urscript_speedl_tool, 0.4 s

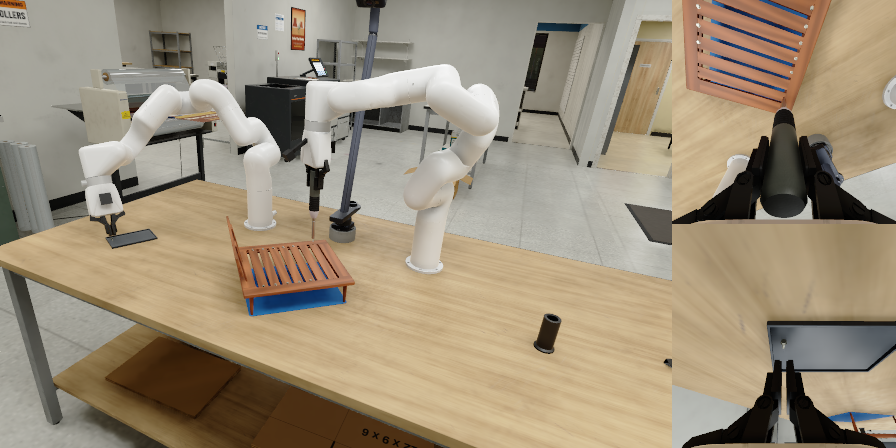R -740 596 1291, 24 93 -29, 77 0 64, 5. L -44 355 1190, -1 100 -1, -58 0 82, 31. Camera 646, 2 38 92, 100 -5 0

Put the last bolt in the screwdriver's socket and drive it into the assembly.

speedl(in_tool([0.006, 0.000, 0.012, 0.01, 0.00, 0.01]), a=5) # right
rq_move(234) # right
speedl(in_tool([0.000, 0.000, 0.000, 0.00, 0.00, 0.00]), a=5) # left
rq_move(255) # left
